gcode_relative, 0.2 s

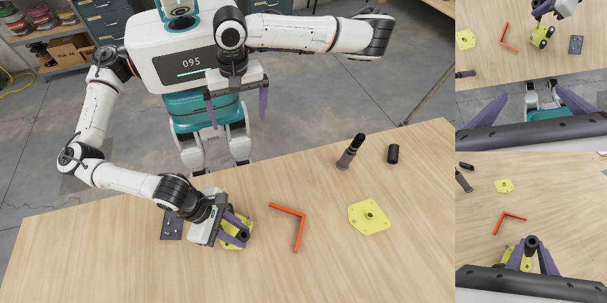R 574 31 174, 26 47 -84, 89 -46 2, 33. L 289 96 326, 0 0 -100, 0 -100 0, 128. Base. Camera 712 31 799, -56 2 -83, 19 98 -11

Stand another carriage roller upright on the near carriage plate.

T1 G91 G1 X0.7 Y6.5 Z-3.7 A0.5 B1.1 C-1.1 S0.0
